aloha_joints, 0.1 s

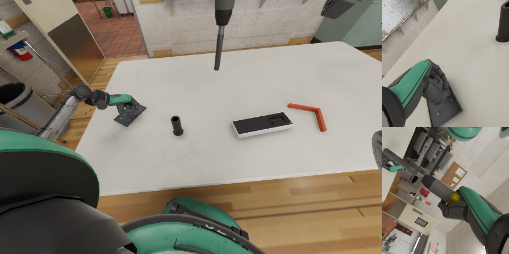R joints 78 15 -33 106 98 -62 -103, 444 121 510, 57 81 -10, -82 57 -7, 0, tips 36 65 102, 20 35 71, 6 34 70, -9 31 65, -22 30 62. L joints -10 50 26 98 80 -65 -32, 439 461 35, 2 -14 -99, -94 33 -7, 0, tips 17 -39 106, 19 -51 108, 7 -44 70, -10 -41 63, -21 -39 57. Torso joints 219. Base. Head 20 46. Camera 141 28 498, 53 24 -81, 34 -94 -5
[-0.166, 0.870, 0.462, 1.708, 1.388, -1.137, -0.554, 0.00, 0.017, -0.039, 0.106, 0.019, -0.051, 0.108, 0.007, -0.044, 0.070, -0.010, -0.041, 0.063, -0.021, -0.039, 0.057, 1.360, 0.266, -0.581, 1.842, 1.714, -1.074, -1.789, 0.00, 0.036, 0.065, 0.102, 0.020, 0.035, 0.071, 0.006, 0.034, 0.070, -0.009, 0.031, 0.065, -0.022, 0.030, 0.062, 0.219, 0.000, 0.000, 0.000, 0.347, 0.803]

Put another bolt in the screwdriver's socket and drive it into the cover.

[-0.172, 0.870, 0.447, 1.671, 1.331, -1.077, -0.635, 0.00, 0.017, -0.040, 0.106, 0.019, -0.050, 0.107, 0.006, -0.044, 0.070, -0.010, -0.041, 0.063, -0.021, -0.039, 0.057, 1.365, 0.266, -0.582, 1.839, 1.715, -1.078, -1.784, 0.00, 0.034, 0.070, 0.098, 0.021, 0.044, 0.056, 0.005, 0.045, 0.057, -0.010, 0.043, 0.052, -0.022, 0.039, 0.044, 0.219, 0.000, 0.000, 0.000, 0.347, 0.803]
